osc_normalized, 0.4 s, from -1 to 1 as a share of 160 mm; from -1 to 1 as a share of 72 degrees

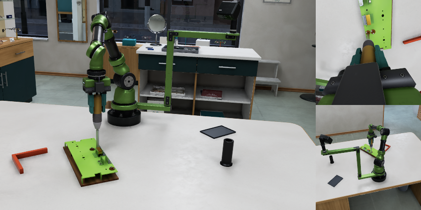R 399 -18 192, 1 1 -100, 53 -85 0, 34. Camera 1586 345 612, -95 -10 -31, -12 99 4

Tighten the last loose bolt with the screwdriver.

[-0.001, 0.000, 0.060, 0.000, 0.000, 0.000, 1.00]
